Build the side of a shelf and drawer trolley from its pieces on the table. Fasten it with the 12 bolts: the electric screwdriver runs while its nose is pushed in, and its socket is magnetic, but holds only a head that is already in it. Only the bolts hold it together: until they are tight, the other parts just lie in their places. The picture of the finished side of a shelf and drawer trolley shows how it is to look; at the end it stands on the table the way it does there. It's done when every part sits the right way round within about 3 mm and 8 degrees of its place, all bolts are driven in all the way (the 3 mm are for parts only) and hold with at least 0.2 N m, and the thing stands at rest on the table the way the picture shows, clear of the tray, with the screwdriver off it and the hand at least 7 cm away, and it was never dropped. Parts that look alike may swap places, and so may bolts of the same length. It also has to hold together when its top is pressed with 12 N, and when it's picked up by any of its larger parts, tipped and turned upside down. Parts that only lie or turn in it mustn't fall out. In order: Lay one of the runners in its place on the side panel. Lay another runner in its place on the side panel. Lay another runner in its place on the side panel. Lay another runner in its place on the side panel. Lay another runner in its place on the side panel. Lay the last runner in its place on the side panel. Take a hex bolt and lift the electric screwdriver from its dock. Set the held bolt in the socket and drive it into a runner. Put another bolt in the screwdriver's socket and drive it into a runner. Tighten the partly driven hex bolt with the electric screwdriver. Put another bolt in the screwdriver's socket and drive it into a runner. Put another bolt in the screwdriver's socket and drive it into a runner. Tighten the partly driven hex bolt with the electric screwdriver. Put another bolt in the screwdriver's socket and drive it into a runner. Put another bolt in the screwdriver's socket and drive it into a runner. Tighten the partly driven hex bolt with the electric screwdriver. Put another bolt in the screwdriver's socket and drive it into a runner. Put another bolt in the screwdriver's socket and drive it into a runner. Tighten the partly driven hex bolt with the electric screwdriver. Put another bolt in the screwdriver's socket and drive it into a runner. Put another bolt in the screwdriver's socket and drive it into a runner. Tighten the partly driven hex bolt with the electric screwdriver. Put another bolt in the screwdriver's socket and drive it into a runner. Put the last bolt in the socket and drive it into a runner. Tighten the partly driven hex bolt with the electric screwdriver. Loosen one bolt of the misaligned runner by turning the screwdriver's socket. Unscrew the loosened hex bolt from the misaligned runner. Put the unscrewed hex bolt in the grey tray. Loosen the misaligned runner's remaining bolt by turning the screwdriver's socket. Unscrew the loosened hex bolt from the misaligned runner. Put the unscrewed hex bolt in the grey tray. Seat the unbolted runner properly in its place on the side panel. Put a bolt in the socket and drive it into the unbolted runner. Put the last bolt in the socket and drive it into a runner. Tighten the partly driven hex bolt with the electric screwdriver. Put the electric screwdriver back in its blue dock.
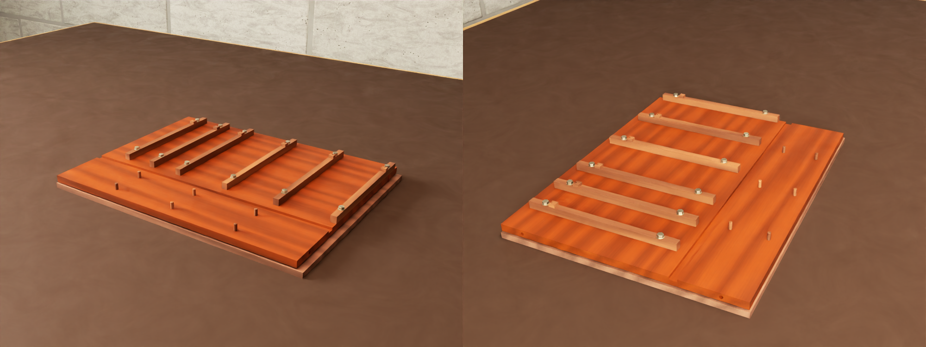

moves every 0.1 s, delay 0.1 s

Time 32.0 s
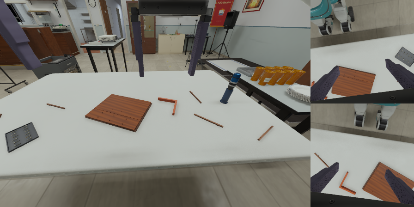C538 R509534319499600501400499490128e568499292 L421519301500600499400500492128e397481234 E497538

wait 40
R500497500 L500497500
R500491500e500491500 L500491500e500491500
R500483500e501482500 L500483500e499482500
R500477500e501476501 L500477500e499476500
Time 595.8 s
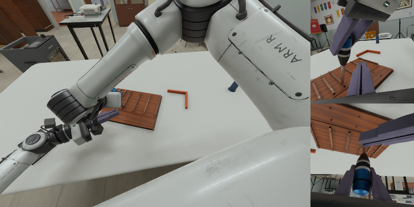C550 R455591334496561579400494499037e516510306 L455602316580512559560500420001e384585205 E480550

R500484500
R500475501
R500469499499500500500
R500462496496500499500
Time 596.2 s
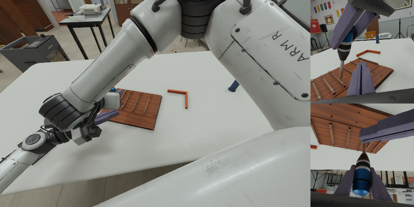C550 R455585333496558582400494499037e517507304 L455602316580512559560500420001e384585205 E480550

R501461493493501499500
R502468489489503499500
R502476486486503498500
R502479485485503498500
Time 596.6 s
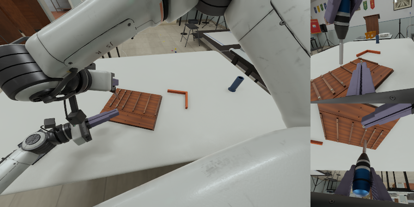C550 R456570330498567574400495502037e523499304 L455602316580512559560500420001e384585205 E480550

R502483484485502499500
R502489485487502499500
R502496489490502499500
R500505494495501499500
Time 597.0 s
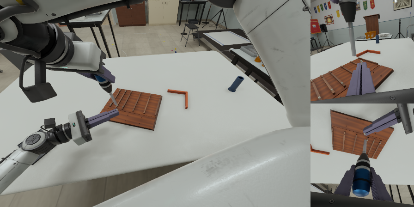C550 R457562323503582557400499506037e526498304 L455602316580512559560500420001e384585205 E480550

R500510498498500499500
R500507499
hold
L500499500
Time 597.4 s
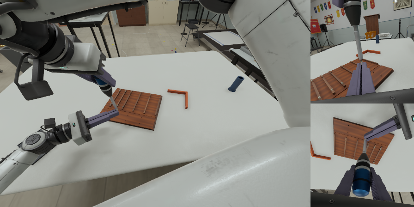C550 R457565321505585553400501507037e525499305 L455602316580512559560500420001e384585205 E480550

hold
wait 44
R500500500
R499501500
R499502500500498500500
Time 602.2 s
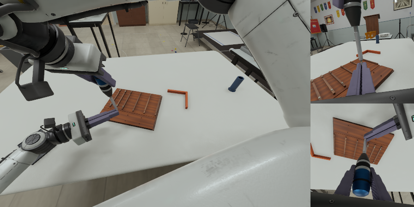C550 R457566321505585553400501507037e525499305 L455601316580512559560500420001e384585205 E480550

R500502500500496500500
R500501500500494500500
R499501500500492500500
R498501499500487500500
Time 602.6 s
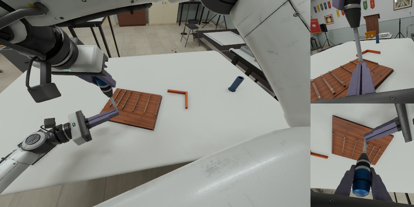C550 R457566321501585553400501500037e526500306 L455602316580512559560500420001e384585205 E480550

R497501499500483500500
R498501499499481500500
R498500500499481500500
R498500499500482500500
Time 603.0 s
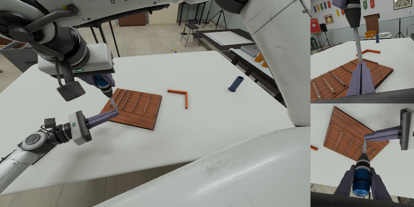C550 R456567321486585551404500474037e533500310 L455602316580513559560500420001e384585205 E480550

R497501499500482500500e518502506
R497501499500481499500
R498500499500481499500
R498500498500482500500
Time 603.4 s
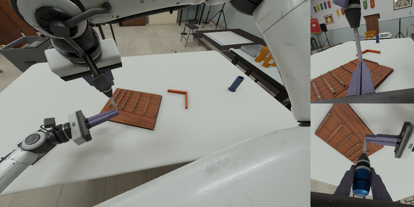C550 R455566321473585545415501447037e542501313 L455601316580513559560500420001e384584205 E480550

R498501498500482500500
R498501498500481500500
R498500498499482500500
R498500498499482500500
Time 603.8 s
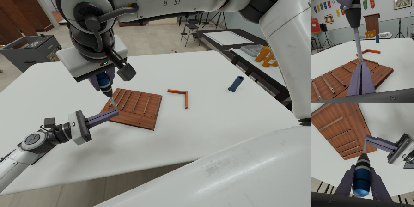C550 R454566321461585536434501425037e550505317 L455601316580513559560500420001e384584205 E480550

R498500498500481500500
R499501498500481500500
R499501498500483500500
R499499498500486500500
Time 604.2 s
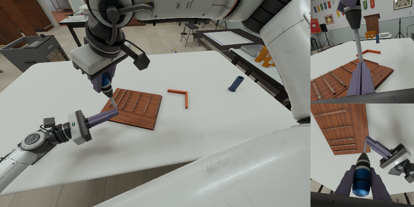C550 R453567320452585522458500409037e556510320 L455601316580512559560500420001e384584205 E480550

R499499499500491500500
R500499500500502501500
R500499501500510500500
R500499500501508500500
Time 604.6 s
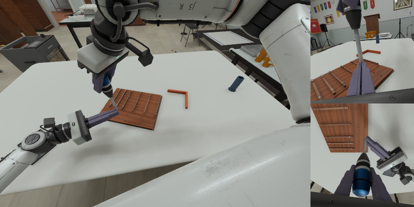C550 R453567320451585520463500407037e558513321 L455601316580512559560500420001e384584205 E480550

hold
hold
hold
hold
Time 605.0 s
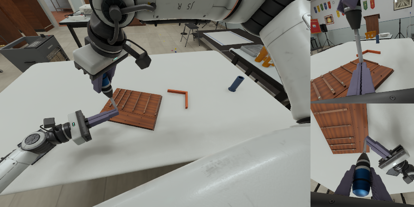C550 R453567320452585522458500409037e557511320 L455601316580512559560500420001e384585205 E480550

hold
hold
hold
hold
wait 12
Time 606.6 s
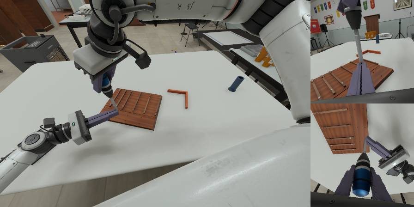C550 R453567320452585522458500409037e557512320 L455601316580512559560500420001e384585205 E480550

hold
hold
hold
hold
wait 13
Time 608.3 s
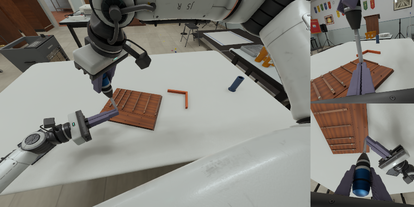C550 R453567320452585522458500409037e557512320 L455601316580512559560500420001e384585205 E480550

hold
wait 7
L500501500500500500514
L500501500500500500511
hold
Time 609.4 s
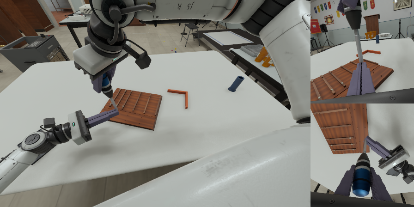C550 R453567320452585522458500409037e557512320 L455601316580512559560500420001e384585205 E480550

R500498500
R501498501 L500499499
R505497506 L494499496
R509496513500502500500 L487499491501501501500
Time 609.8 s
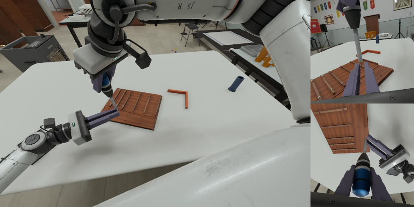C550 R453566321452585522459500409037e557512320 L455601316580512559560499420012e384585205 E480550

R509501526500505500500e508501500 L481499488503501506500
R505507538500509500500 L477500487505501510500
R502511546500511500500 L478503489506503513500
R502514549500512500500 L482504493507504515500
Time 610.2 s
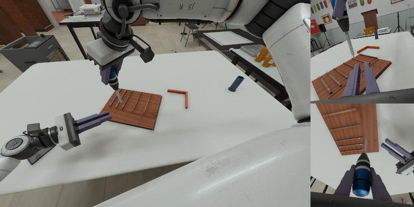C550 R456568334454585527450500414037e560513321 L446601310579518559558510419012e381580200 E480550

R502514550501512501500 L484504494507504516500
R502514550501513501500 L484504494507504516500
R502513550501513500500 L484504494508505516500
R501513550501512500500 L485505494508506515500e494486498
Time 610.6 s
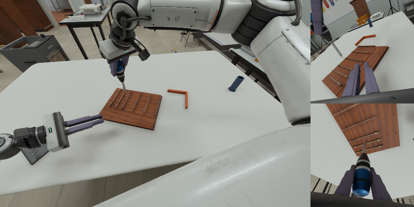C550 R456575356460585535434500425037e557518322 L438603307577531556547532418012e378574197 E480550

R501514541501510500500 L484504494507506515500
R501515531501508500500 L484504494506506516500
R501516517 L484504494506507515500
R500515507500502501500 L484505494506507515500
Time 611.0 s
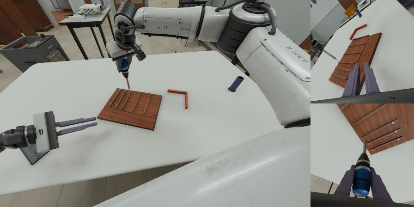C550 R457583373466585541424501435037e550523323 L431605305573543553529550419012e375568196 E480550

R500508502 L483504494507507515500
L484503493506508515500
R500499499 L483503493505509515500
L483503494506510514500
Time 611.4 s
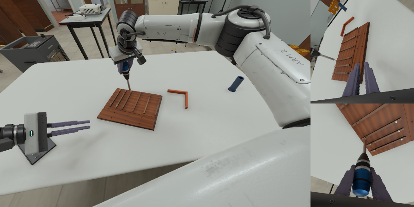C550 R457586374465584541424500435037e550525323 L424606302567555549507562422012e374564195 E480550

L483504494505510514500
R500499499 L484503494505509514500
L484503494505510514500
L484502494504511514500
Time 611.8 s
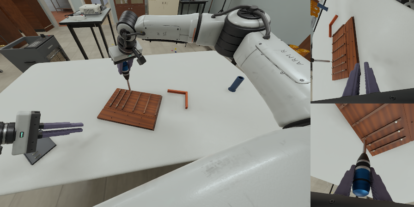C550 R457586374465584541424500435037e549525323 L416607300561566544481566428012e373562195 E480550

L484503493504511514500
L483503493504511513500
L483503493503512513500
L483504493503512513500
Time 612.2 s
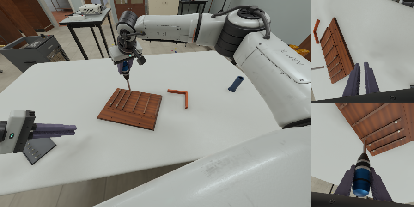C550 R457586374465584541424500435037e550525323 L408608297553575538455564437012e372560196 E480550

L484504493503512513500
L483504492503513512500
L483503493502513512500
L483503493501513512500
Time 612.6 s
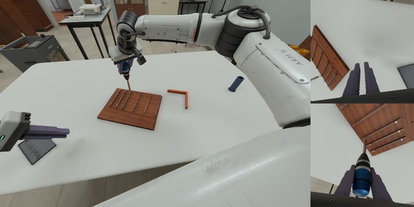C550 R457586374465584541424500435037e550525323 L401610294545583532432555451012e372559197 E480550

L482503493501514512500
L482504493501514511500
L483503493501514511500
L483502493500514511500
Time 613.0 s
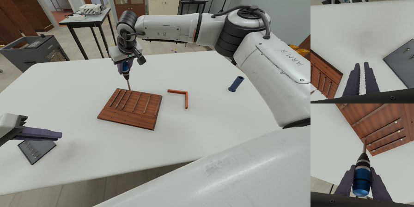C550 R457586374465584541424500435037e550525323 L394611291535590525415542468012e372558199 E480550

L483502492499514511500
L483503492499515510500
L483503493499515510500
L482502493499515510500
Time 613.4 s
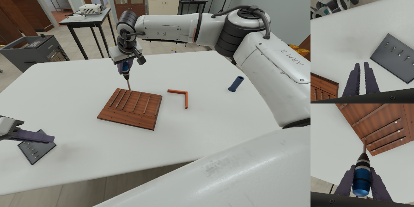C550 R457586374465584541424500435037e550525323 L386612288525595517404527489012e372558200 E480550

L482502493498515510500
L483502493498515509500
L483502493497515509500
L483502493497516509500
